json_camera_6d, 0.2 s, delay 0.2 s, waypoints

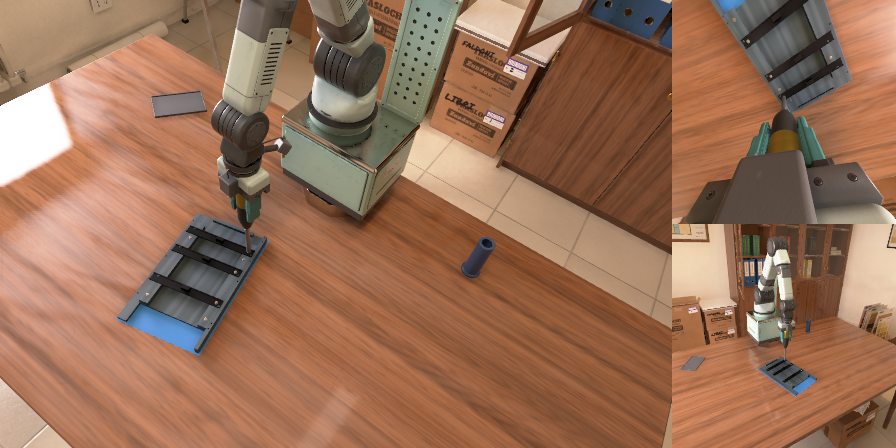R -185 -32 971, -11 61 78, -73 -58 35, 36. Camera 1703, 12 -62 -78
{"arm": {"position": [-0.185, -0.032, 0.971], "rotation": [-0.671, 0.535, -0.513, -0.733, -0.583, 0.351], "gripper": 0.036}}

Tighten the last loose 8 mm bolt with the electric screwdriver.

{"arm": {"position": [-0.185, -0.034, 0.972], "rotation": [-0.668, 0.529, -0.523, -0.734, -0.583, 0.348], "gripper": 0.000}}
